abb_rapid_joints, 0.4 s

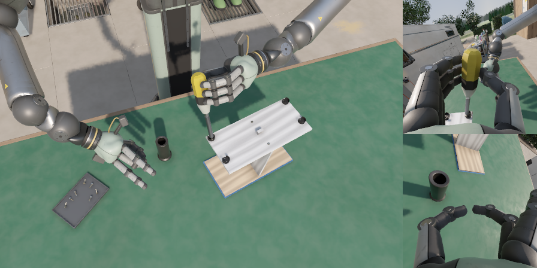R joints 5 55 -19 93 -53 10 77, 496 -261 882, 33 71 -62, 87 2 49, 8, tips 0 -14 129, 23 103 129, 0 12 130, -23 101 130. L joints 49 46 -89 114 10 12 119, 471 -80 1102, 25 -97 4, -88 -25 -41, 27, tips 0 24 144, 23 -20 146, 0 -20 146, -23 -20 147. Torso joints 842. Base. Camera 863 -233 1634, -46 18 -87, 33 94 2
T_ROB_R: MoveAbsJ [4.5,54.5,-19.4,93.2,-53.0,9.7,77.1], vmax, fine, tool0;
T_ROB_R: g_MoveTo 8.3;
T_ROB_R: Set_thumb [0.0,-14.0,129.0];
T_ROB_R: Set_index [23.0,102.6,129.0];
T_ROB_R: Set_middle [0.0,12.0,130.4];
T_ROB_R: Set_ring [-23.0,101.2,130.5];
T_ROB_L: MoveAbsJ [49.1,46.3,-88.6,113.8,10.4,12.4,118.6], vmax, fine, tool0;
T_ROB_L: g_MoveTo 26.8;
T_ROB_L: Set_thumb [0.0,24.1,144.5];
T_ROB_L: Set_index [23.0,-20.4,146.2];
T_ROB_L: Set_middle [0.0,-20.4,146.4];
T_ROB_L: Set_ring [-23.0,-20.3,146.8];
Set_torso [841.7];
Set_base [0.0,0.0,0.0];

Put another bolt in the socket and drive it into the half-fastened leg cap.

T_ROB_R: MoveAbsJ [25.8,56.4,-35.9,78.2,-67.6,3.5,52.9], vmax, fine, tool0;
T_ROB_R: g_MoveTo 8.4;
T_ROB_R: Set_thumb [0.0,-14.2,128.3];
T_ROB_R: Set_index [23.0,102.3,129.4];
T_ROB_R: Set_middle [0.0,12.1,130.3];
T_ROB_R: Set_ring [-23.0,103.3,129.4];
T_ROB_L: MoveAbsJ [49.8,41.8,-87.5,112.9,8.1,7.1,129.6], vmax, fine, tool0;
T_ROB_L: g_MoveTo 12.1;
T_ROB_L: Set_thumb [0.0,0.0,135.4];
T_ROB_L: Set_index [23.0,-6.5,141.3];
T_ROB_L: Set_middle [0.0,-7.4,142.3];
T_ROB_L: Set_ring [-23.0,-4.8,141.7];
Set_base [-0.1,0.0,0.0];
